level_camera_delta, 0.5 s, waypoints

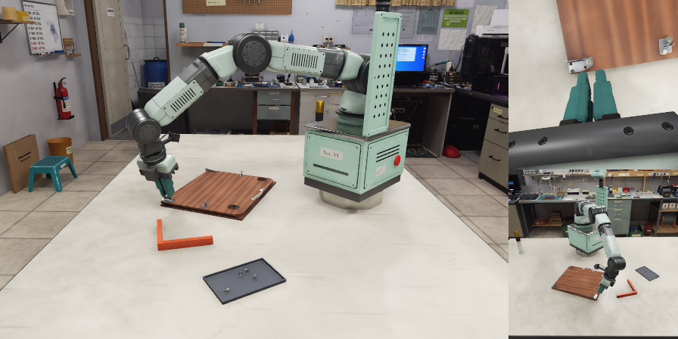R -247 426 1030, 13 93 35, 94 0 -34, 9. Camera 487, 0 33 94, 100 -1 0

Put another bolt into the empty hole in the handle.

R602488346461474510501
